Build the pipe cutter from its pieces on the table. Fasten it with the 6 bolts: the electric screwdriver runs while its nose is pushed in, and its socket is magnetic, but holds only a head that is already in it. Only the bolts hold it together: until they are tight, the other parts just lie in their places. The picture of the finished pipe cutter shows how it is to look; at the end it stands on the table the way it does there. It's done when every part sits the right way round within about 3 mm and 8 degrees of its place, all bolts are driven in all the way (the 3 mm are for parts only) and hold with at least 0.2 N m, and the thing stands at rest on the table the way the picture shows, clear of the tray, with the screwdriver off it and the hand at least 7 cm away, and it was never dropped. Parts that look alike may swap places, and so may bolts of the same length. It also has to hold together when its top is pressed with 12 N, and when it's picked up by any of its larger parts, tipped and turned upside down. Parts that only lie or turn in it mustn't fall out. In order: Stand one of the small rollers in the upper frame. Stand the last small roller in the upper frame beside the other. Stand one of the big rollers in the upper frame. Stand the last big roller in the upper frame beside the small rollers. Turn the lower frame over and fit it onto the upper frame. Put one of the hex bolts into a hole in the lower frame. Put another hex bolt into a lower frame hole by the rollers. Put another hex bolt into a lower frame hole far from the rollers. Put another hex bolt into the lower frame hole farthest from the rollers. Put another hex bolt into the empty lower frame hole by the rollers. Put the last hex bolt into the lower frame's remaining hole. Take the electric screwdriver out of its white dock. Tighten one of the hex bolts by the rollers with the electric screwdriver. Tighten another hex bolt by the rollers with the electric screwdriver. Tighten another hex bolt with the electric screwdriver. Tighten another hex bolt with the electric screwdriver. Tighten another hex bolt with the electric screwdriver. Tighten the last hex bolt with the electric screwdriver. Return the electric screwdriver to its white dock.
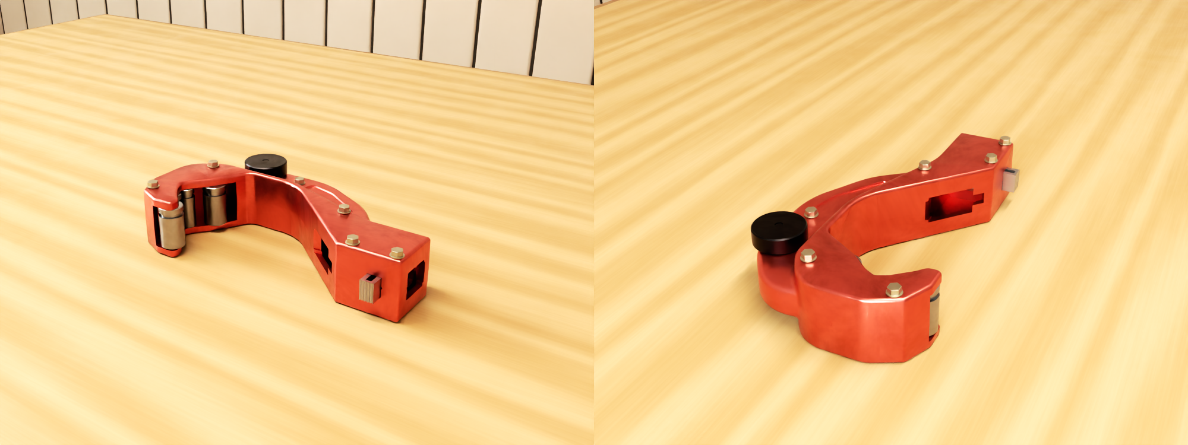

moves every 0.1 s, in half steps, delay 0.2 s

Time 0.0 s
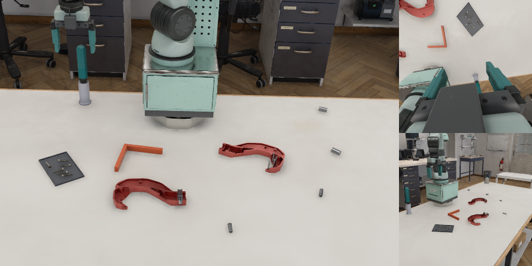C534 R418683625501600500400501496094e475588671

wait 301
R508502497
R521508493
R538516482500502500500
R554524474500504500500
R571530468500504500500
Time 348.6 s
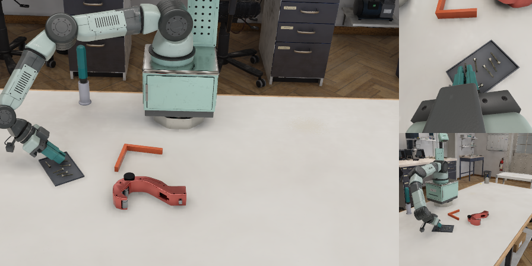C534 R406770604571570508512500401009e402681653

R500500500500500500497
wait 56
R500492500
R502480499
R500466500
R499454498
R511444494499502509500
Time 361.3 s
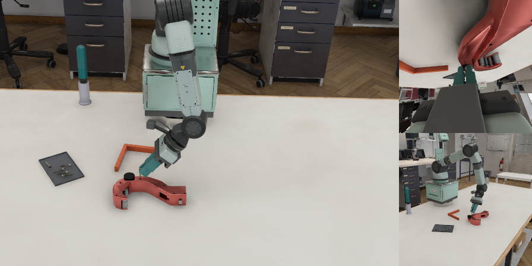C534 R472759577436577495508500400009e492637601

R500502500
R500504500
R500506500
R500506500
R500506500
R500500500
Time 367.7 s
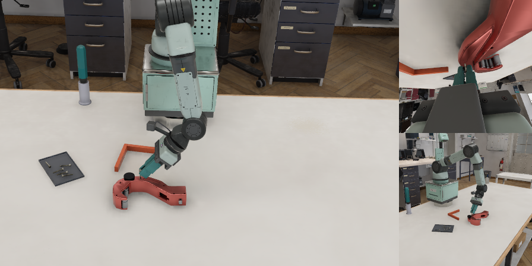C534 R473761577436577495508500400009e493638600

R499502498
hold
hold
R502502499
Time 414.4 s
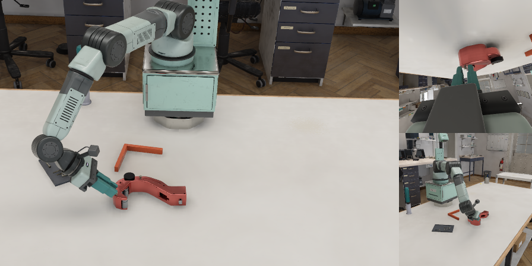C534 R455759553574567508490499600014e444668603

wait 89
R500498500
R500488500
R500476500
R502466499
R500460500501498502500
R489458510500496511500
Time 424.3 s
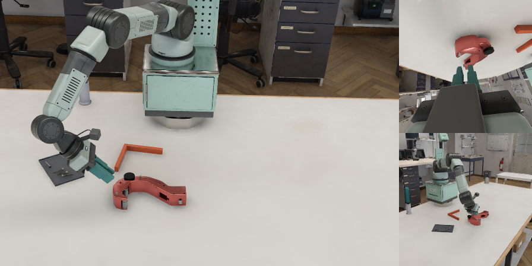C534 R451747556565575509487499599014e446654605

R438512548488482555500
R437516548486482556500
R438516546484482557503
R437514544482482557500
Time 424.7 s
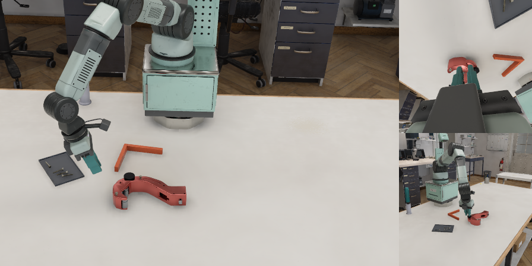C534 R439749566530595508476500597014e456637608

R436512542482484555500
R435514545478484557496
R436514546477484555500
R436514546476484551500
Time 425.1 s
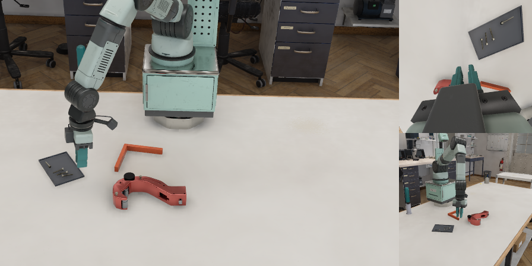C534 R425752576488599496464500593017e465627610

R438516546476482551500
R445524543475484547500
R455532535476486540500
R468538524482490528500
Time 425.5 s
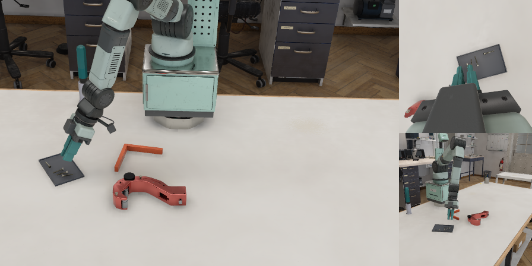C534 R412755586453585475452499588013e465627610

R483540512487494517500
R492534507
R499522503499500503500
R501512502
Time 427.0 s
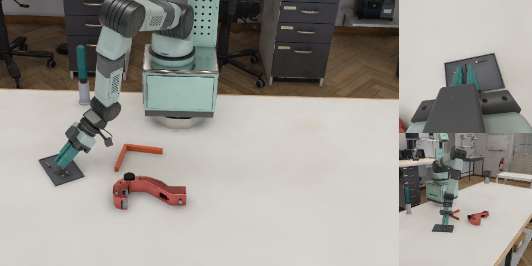C534 R406765591440571463447500585013e457644603

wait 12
R497502499500498500500
R495504498
R496506499498496501500
R497508499
R500510500500498500500
R500512500
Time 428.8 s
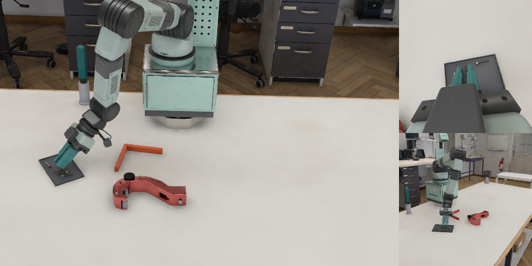C534 R405766591441571461445500584013e456645604

R500512500
R500510500
R500508500
R501506502
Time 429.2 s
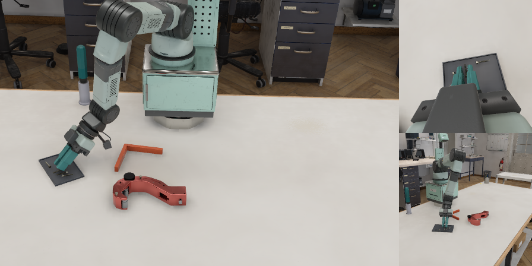C534 R405769591441571461445500583013e455648603

hold
R502502499
hold
R500502500
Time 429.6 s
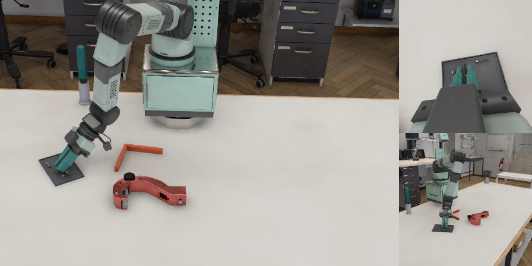C534 R405770591441571461445500583013e455649603

R500502500500500500495
R500500500
hold
hold
R500500500500500500497
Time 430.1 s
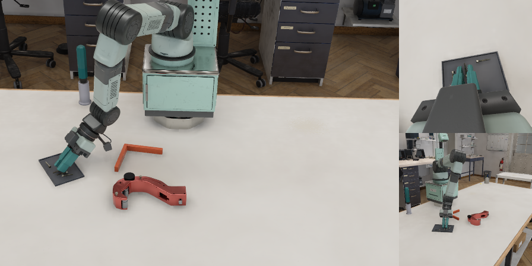C534 R405770591441571461445500583013e455649602

hold
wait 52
R500496500
R498486501
R498474501
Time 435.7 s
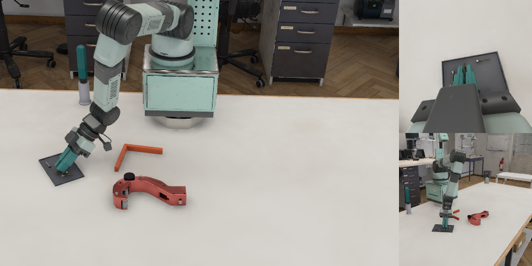C534 R405770591441571461445500583009e455649602

R498460501
R506450498501498497500
R524442489505496492500
R546442481512494485500
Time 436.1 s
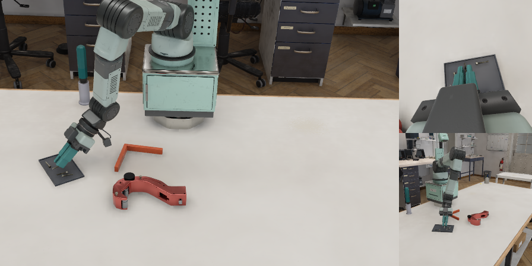C534 R405765591441571461445500583009e456644604

R565450474517490477500
R578458470521488471500
R583458466525486470500
R583462466527484469500
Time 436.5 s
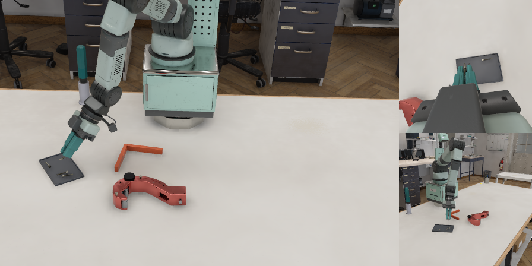C534 R412754588449577463442500581009e463627611

R586468467529484468500
R588474468530484470500
R589480470530486470500
R591484469532486470500
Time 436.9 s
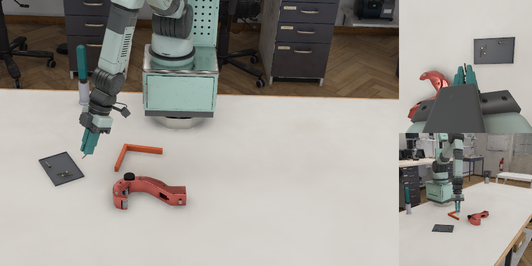C534 R433745580475594477432500573009e470615619

R591488469532484471500
R592492467533484473500
R593496464535484473500
R593500464535484475500
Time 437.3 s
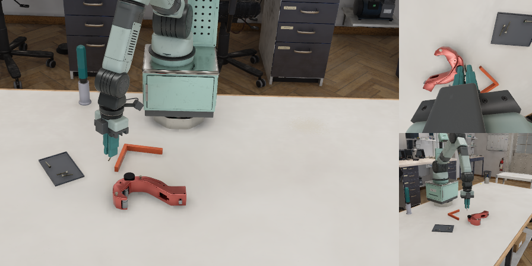C534 R450741574495600495425500567009e473615618

R590506468535484475500
R589512470536486476500
R590518472537486478500
R588524473536486481500
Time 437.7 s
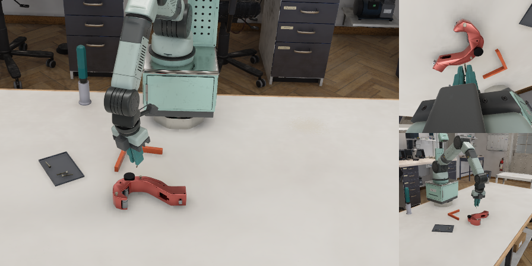C534 R472740566516596524417500555009e476626608

R580530473532486482500
R564536477525490487500
R545544484520492491500
R526544491512494493500
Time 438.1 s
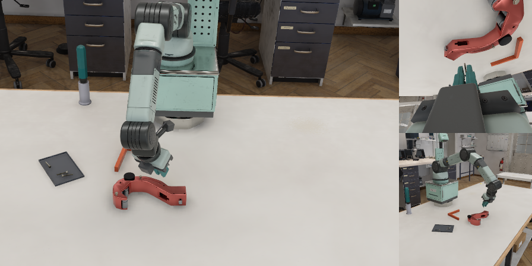C534 R491745559525583550411499546009e480648596

R513534495
R506522498
R502510499
R500504500
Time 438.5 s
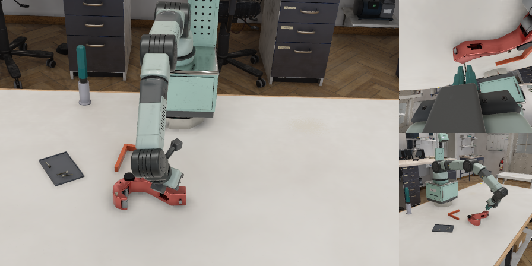C534 R498753557526576559409499541009e483666592

hold
hold
hold
hold
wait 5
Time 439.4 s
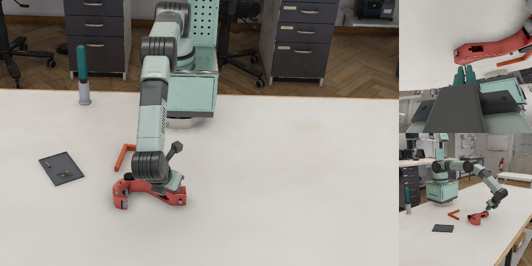C534 R498755557527576559409500542009e483667592

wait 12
R498502501
R496502499
R496504499
R496506499
R496506499
R497504499
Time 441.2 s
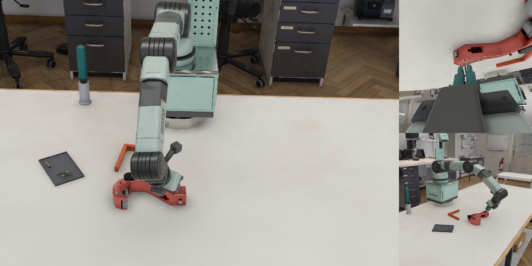C534 R497755557527576559409500542009e483668592

hold
R500504500
R500504500
hold
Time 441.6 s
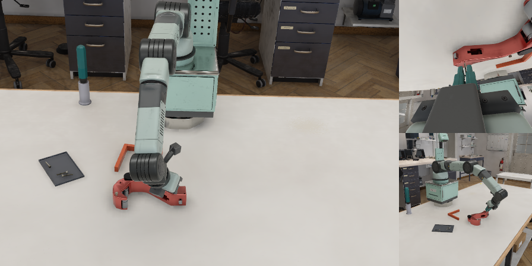C534 R497756556527576559409500542009e483669592

hold
hold
R502502499
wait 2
R498500501
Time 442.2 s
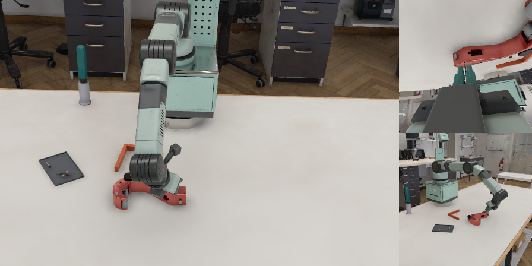C534 R497757556527576559409500542009e483669592

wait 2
R500502500
hold
R500502500
R500502500
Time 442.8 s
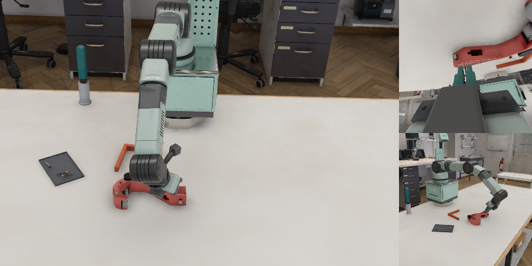C534 R497757556527576559409500542009e483669592

R500504500
R500506500
R500508500
R502510499
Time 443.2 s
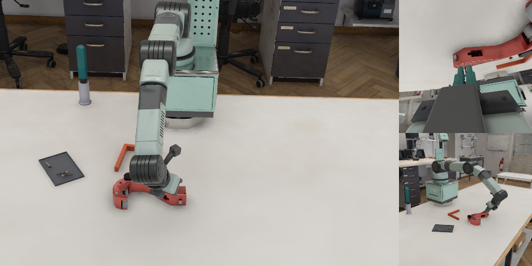C534 R497757556527576559409500542009e483670592

R502510499
R500510500
R500510500
R501510502
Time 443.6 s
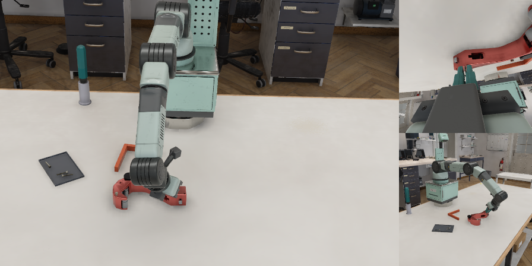C534 R497759556527576559409499542009e483672591

hold
R500502500
hold
hold
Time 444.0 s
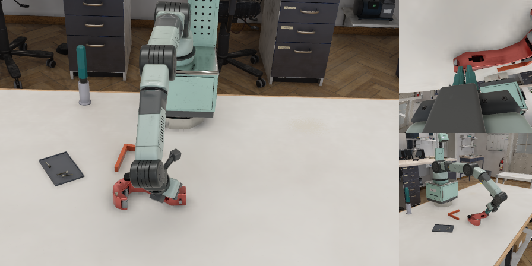C534 R497761557527576559409499542009e483673591

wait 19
R500500500500500500505
hold
hold
hold
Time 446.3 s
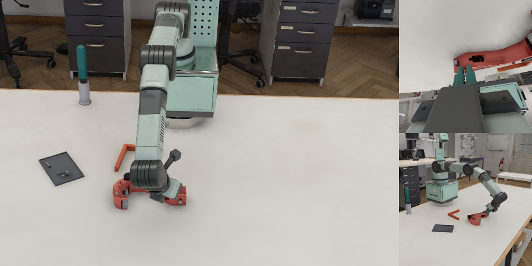C534 R497761557527576559409500542013e483673591

hold
hold
hold
hold
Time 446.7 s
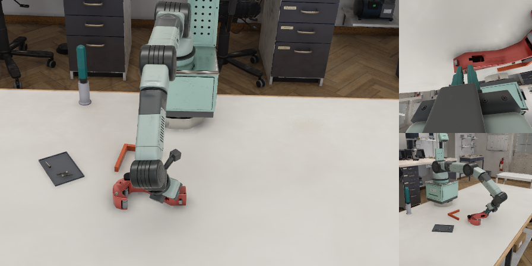C534 R497761557527576559409500542014e483673591

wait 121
R500490500
R499478498
R499466498
R496460501500500500505
R483456506496496501500
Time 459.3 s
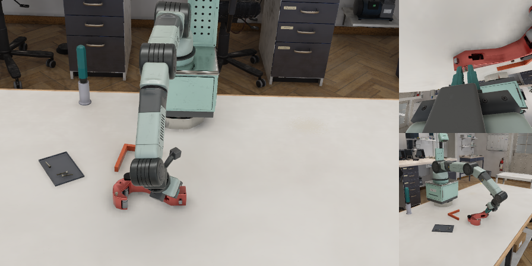C534 R497759556527577559409500542014e483671591

R467460514492490503500
R442474521489484504500
R418488527483480506504
R405498532481478507500
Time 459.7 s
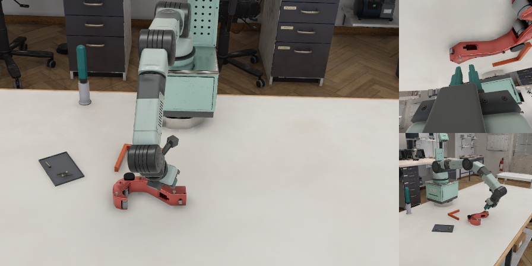C534 R493750558524578557408500539019e482660593

R398502535479476506503
R400504536479476506500
R405504538479476506504
R407504538480474503500
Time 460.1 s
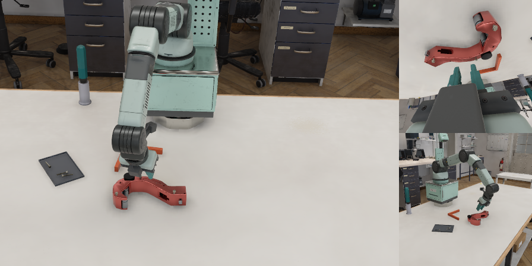C534 R473749565512587548403500523026e476646598

R405504536479474501504
R407506536479476501500
R400508536478476499503
R404508534478476499500
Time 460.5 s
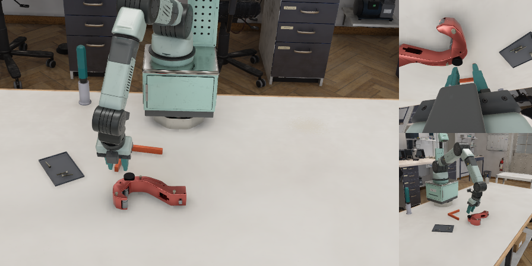C534 R453751573502594535400500505034e467635605

R405508536478476497504
R408512535480476497500
R405512536480476497503
R412518534479478495500
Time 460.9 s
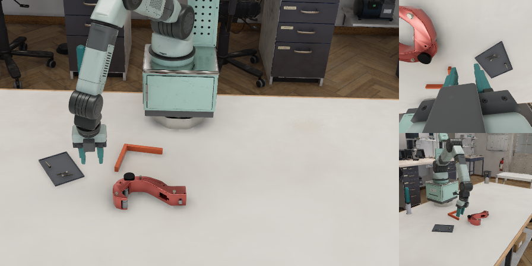C534 R435752580498598521401500489041e454629613

R424526525482480496500
R444536520488486496500
R464540513492492496500
R481536507496496499500
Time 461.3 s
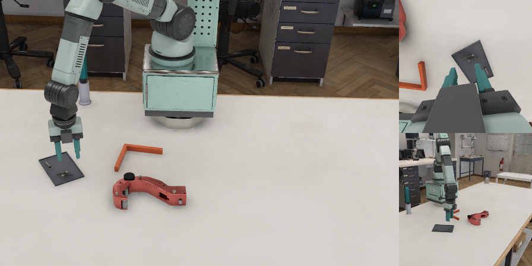C534 R413757588499600504405500470044e437630624

R492526501498498501500
R497514499
R500506500
hold
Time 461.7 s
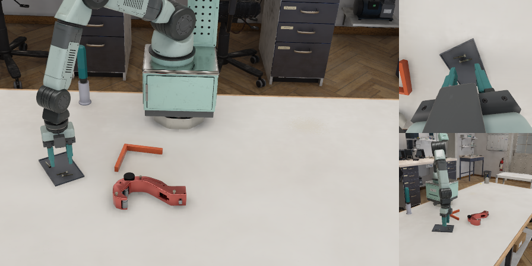C534 R408764590500600500406501466044e431636626

hold
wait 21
R502502499500498500500
R501504497500496500500
R499508498500496500500
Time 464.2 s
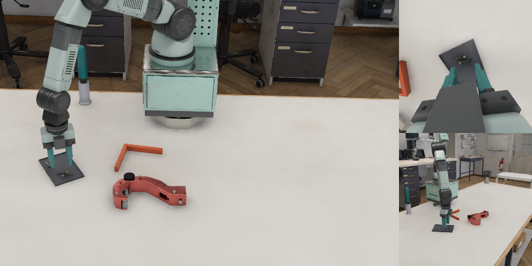C534 R408765590500600500406500466044e430636626

R499510498500496500500
R499512498
R499512498
R500512500
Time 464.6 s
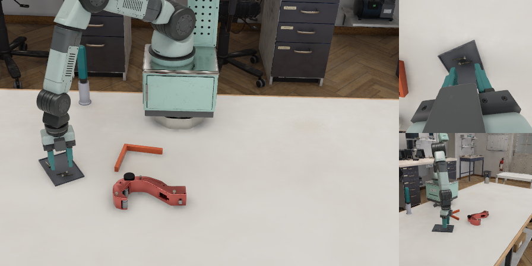C534 R408766590500600500407501463044e430638625

R500510500
R500510500
R500512500
R500512500
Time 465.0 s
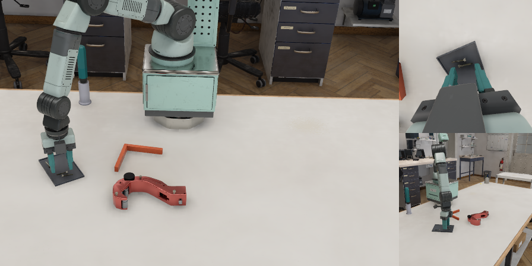C534 R408769589500600500407501463044e429640624

R500512500
R500508500
R500506500
hold
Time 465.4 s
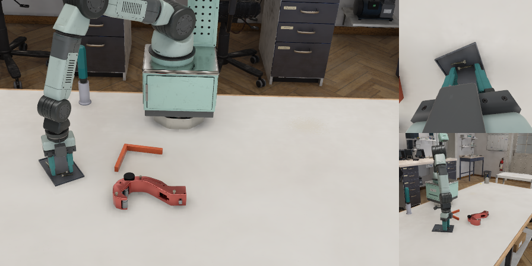C534 R408772589500600500407501463044e429642624

R502502499
hold
R501502502
R498502501
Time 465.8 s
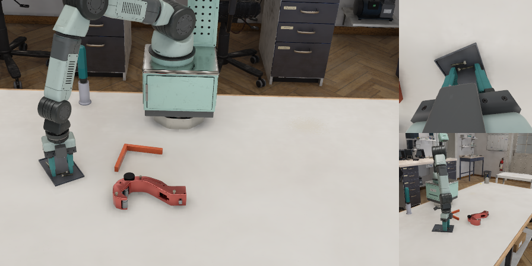C534 R408772589500600500407500463044e429642623

R498504501500500500493
R500500500
R500500500500500500493
R502500499500500500493
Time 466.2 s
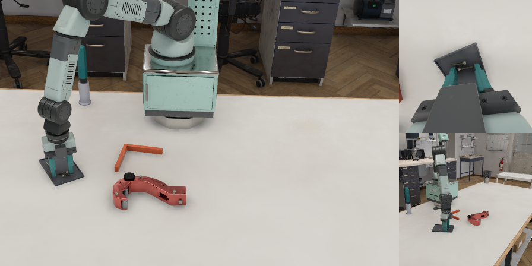C534 R408773589500600500407500463037e429643623

R500500500
R500500500500500500493
hold
hold
hold
